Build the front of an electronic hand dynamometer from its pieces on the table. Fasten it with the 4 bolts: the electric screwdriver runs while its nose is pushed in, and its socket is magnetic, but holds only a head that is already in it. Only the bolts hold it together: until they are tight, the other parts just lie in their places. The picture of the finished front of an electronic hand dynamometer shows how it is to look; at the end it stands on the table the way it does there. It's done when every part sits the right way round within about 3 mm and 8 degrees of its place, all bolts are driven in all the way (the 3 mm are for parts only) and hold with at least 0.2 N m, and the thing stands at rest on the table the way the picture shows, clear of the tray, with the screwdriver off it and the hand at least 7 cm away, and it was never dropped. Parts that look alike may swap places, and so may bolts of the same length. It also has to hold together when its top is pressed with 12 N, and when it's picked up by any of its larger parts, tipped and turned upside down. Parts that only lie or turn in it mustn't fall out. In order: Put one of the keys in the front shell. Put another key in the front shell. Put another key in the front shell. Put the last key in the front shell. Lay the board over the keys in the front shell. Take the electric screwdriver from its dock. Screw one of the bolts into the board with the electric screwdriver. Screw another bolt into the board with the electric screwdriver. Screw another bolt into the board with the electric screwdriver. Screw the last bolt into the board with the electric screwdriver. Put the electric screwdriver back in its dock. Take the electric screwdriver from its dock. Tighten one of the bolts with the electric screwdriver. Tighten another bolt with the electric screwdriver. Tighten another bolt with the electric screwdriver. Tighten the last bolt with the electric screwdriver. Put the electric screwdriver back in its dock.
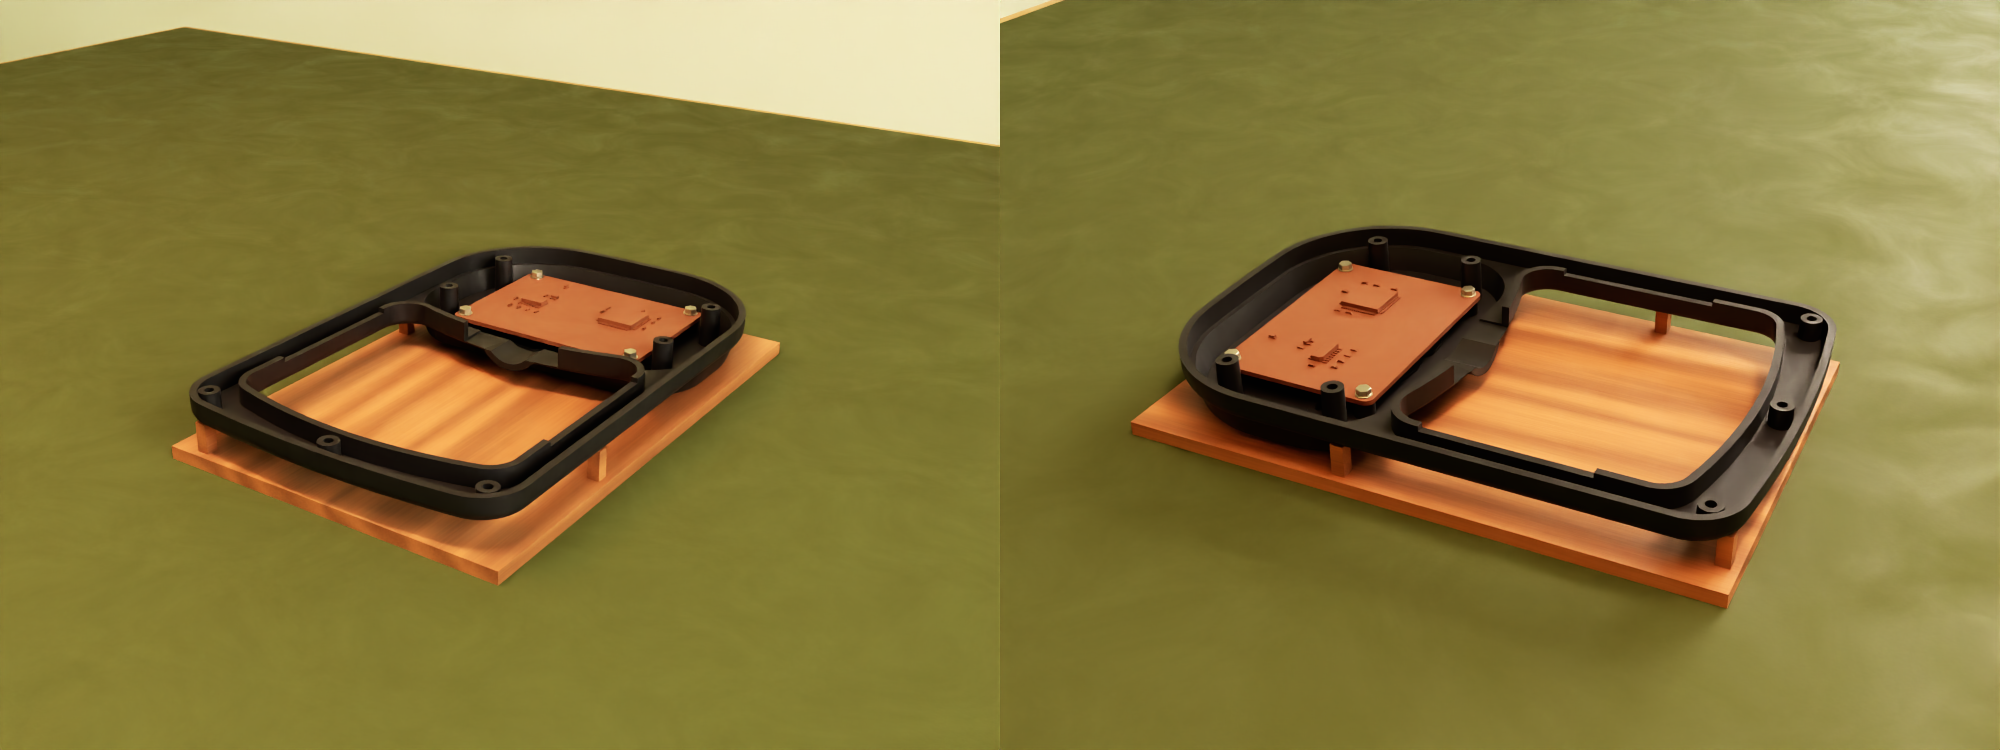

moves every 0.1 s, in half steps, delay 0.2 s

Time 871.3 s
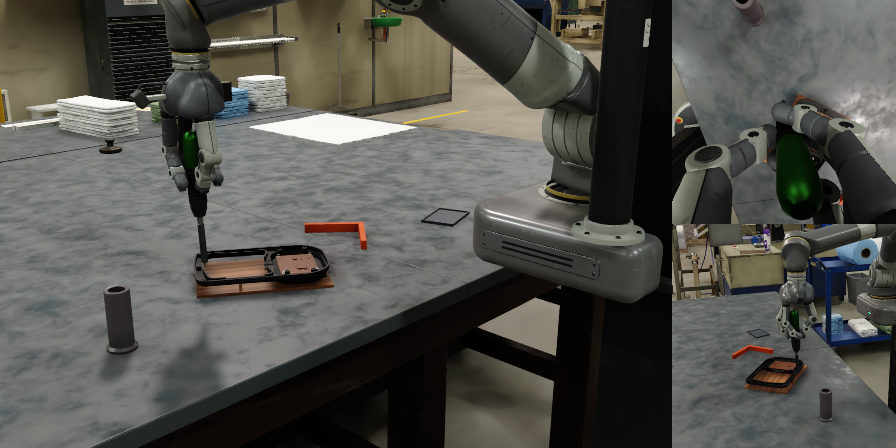C517 R442578567498600502446497584024t500481676i530495673m500529679r470491672e522496508

R557498582502512500500e501488522
R554498580502512500500
R551504577502512500500
R552508579502512502500
R546514570502510502500e489502527
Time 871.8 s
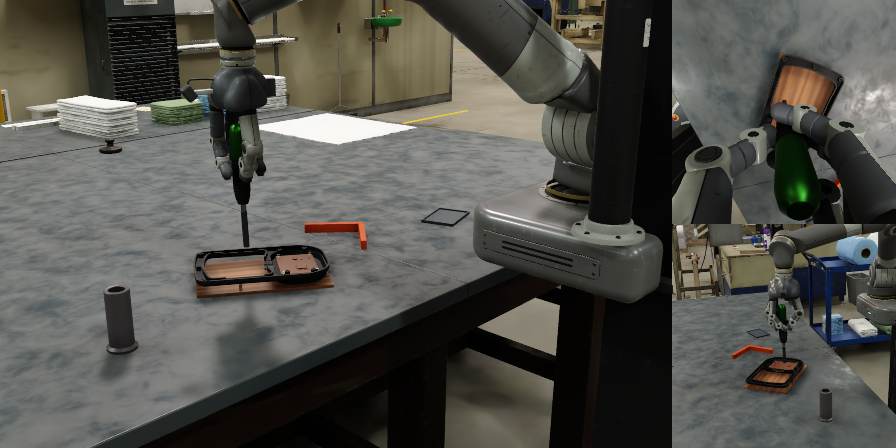C517 R457579589498600504455496589024t500481676i530495672m500528679r470491672e523492514

R539516559502510500500
R531520549502508500500
R524524536500506500500
R517522523
R511520514502502500500
